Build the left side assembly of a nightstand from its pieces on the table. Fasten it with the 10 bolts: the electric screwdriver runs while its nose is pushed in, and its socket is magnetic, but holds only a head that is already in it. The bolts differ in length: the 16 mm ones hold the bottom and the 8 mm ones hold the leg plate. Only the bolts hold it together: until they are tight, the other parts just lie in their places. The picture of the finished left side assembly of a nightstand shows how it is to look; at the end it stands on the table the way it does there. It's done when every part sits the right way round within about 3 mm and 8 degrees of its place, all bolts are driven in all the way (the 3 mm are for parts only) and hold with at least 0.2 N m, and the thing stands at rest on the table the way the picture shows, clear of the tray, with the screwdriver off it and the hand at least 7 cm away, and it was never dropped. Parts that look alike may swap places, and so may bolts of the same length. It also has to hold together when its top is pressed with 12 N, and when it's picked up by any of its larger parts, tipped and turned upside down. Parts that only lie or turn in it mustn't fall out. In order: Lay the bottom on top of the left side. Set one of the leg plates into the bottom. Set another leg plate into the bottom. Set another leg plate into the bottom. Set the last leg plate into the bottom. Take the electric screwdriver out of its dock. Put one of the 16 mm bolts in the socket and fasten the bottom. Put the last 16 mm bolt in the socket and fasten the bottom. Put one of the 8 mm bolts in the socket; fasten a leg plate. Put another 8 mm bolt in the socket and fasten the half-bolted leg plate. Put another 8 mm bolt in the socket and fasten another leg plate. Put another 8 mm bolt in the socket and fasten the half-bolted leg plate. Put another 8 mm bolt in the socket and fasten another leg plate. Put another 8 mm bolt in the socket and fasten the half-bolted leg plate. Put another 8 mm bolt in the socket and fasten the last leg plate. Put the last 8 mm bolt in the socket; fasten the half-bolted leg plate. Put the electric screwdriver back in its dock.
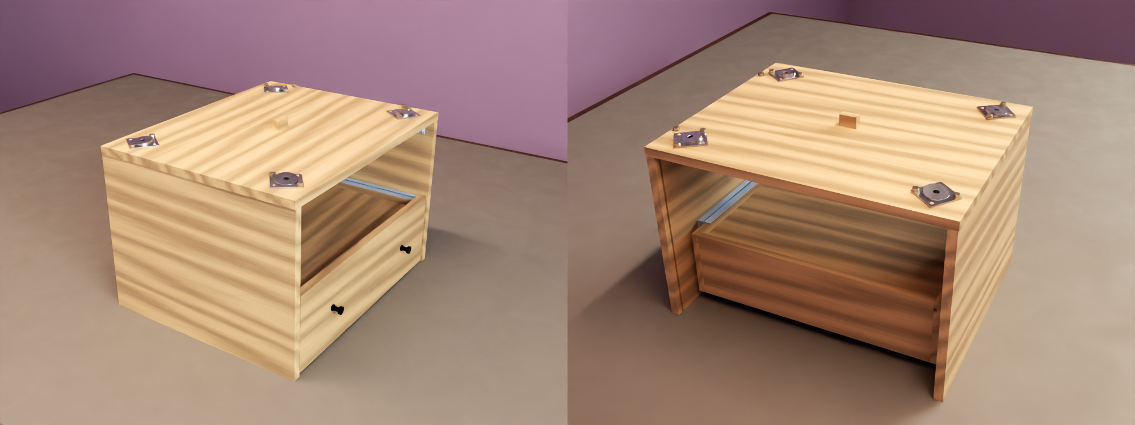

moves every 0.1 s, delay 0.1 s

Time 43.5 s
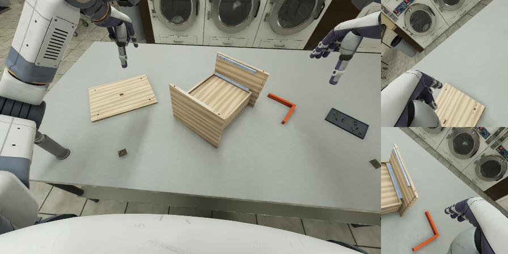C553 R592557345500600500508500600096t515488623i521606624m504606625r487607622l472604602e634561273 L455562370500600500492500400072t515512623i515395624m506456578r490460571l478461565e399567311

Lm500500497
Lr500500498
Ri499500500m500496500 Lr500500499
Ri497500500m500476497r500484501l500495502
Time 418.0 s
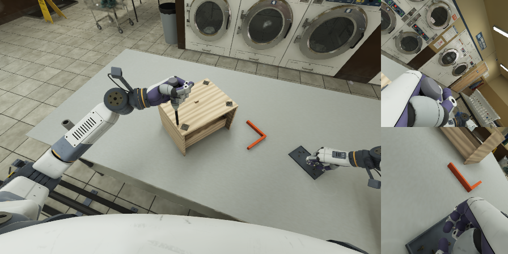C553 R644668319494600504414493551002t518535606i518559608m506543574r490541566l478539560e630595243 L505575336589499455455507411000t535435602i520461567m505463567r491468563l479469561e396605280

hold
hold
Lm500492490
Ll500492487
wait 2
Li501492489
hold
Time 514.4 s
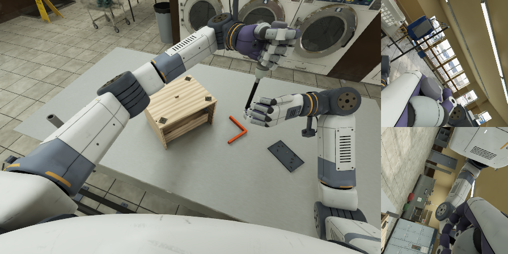C553 R542582329423529556438484423000t519541605i519554607m506545564r490543557l478541552e601618259 L544533320486481403401504513000t535435602i520461567m505463567r491467563l478469561e461566325

R500499500500495501500
R500499500 L500500500i501493489
L500499500l501491487
L500497499
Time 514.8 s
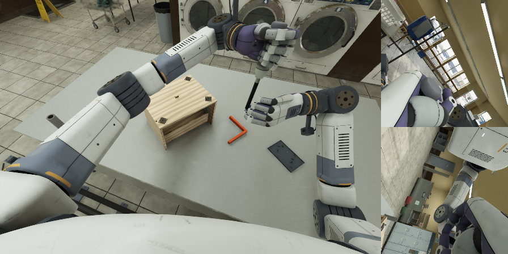C553 R542582329420528554441484421000t519541605i519553607m506545564r490543557l478541552e600617260 L544534320486481403401503513000t535435602i520461567m505463567r491467563l478469561e461566325

L500495500m501492490
L500493501
L500492501t499495497
L500492501m500492490
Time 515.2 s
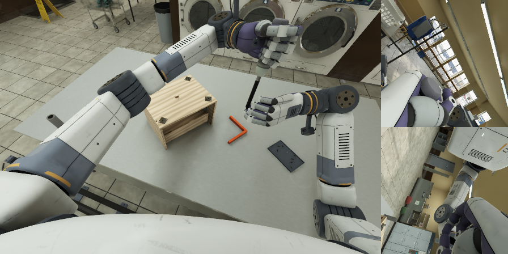C553 R542582329420528554441484421000t518541605i519554607m506545564r490543557l478541552e600617261 L544532320486480403401503513000t535435602i520461567m506463567r491467563l479469561e461565325

L500492501
L500493501l500492488
Rt500502499i500498499 L500495500
Ri500497499 L500498500
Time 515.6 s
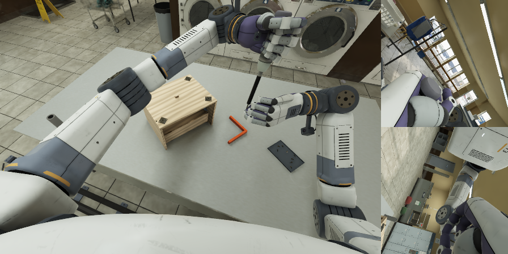C553 R542582329420528554441484421000t518541605i519553607m506544564r490543557l478541552e600617261 L544529321486481403401503513000t535435602i520461567m506463567r491467563l479469561e462564325

hold
Lm499492490
Rt500503499
hold
Li502493489
hold
Ll500492488
hold
R500500499
Li501493489
Lm500492490
hold
hold
Lr499489490
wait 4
Lt498496497i500492489
hold
hold
hold
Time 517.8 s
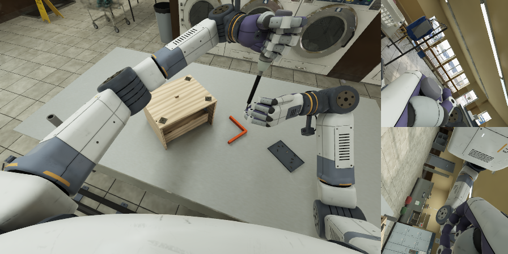C553 R542582329420528554441484421000t518541605i519553607m506544564r490543557l478541552e600617261 L544529321486481403401503513000t534435602i520461567m505463567r491467563l478469561e462563325

hold
Li501493489
hold
hold
Ll500492487
Lt499496498
hold
Li502493489
hold
hold
hold
Lt499495497
hold
Lr498489491
hold
Li501492489
hold
hold
Lr499489491
Lt500495497
Lm501492490
hold
hold
Lm500492490
hold
Li500492489
Lt499495496
hold
Lm499492490
hold
Lt499496497
Li501493489
hold
Lt499496498
Lr499489490
hold
hold
Li502493489
Lm500492490
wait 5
Li501492489
hold
hold
hold
Ll501492487
Lr499489491
hold
Lt498496498
Li500492489l500492487
hold
hold
hold
Lt499496497
Li501493489
hold
hold
hold
Li502493489
Lm501492490
R503499498t500502499m500500501 L500496500
R508497495t500498500i500501500m500500502r500499504l500500501 L499491501
